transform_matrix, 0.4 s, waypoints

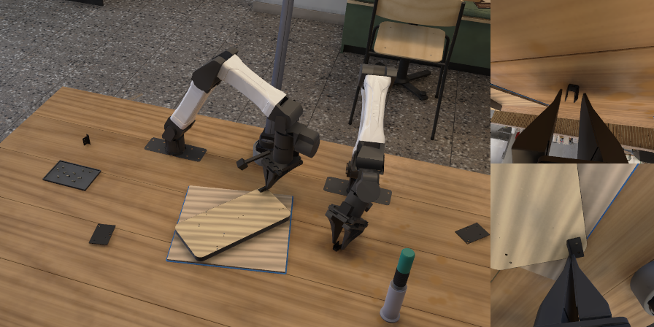R 179 52 47, -4 -4 -100, -60 -80 5, 1. L 303 292 18, 57 -29 -77, 45 89 0, 27. Camera 1355 363 1150, -73 -24 -64, -32 95 1
right matrix: 0.800 -0.599 -0.036 0.179 -0.600 -0.799 -0.039 0.052 -0.005 0.053 -0.999 0.047; gripper: 0.001
left matrix: -0.684 0.452 0.572 0.303 0.346 0.892 -0.291 0.292 -0.642 -0.001 -0.767 0.018; gripper: 0.027

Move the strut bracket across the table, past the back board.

right matrix: 0.801 -0.598 -0.037 0.179 -0.599 -0.799 -0.042 0.051 -0.004 0.056 -0.998 0.046; gripper: 0.000
left matrix: -0.686 0.452 0.571 0.302 0.346 0.892 -0.290 0.292 -0.640 -0.001 -0.768 0.018; gripper: 0.003
